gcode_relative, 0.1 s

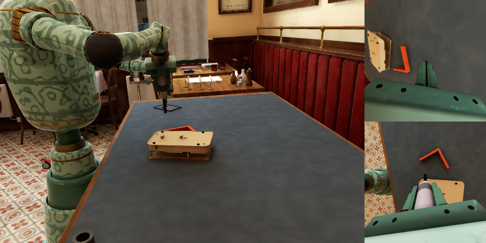R 429 -84 250, 0 37 -93, 100 3 1, 33. L 417 252 90, -4 -57 -82, 11 82 -57, 2. Base. Camera 474 -1170 465, 2 95 -31, 100 -4 -6

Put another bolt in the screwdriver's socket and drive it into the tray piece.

T1 G91 G1 X4.4 Y10.0 Z-1.9 A-0.5 B-0.4 C2.0 S23.5
T2 G91 G1 X3.3 Y-17.8 Z1.7 A-1.8 B4.5 C5.4 S0.4
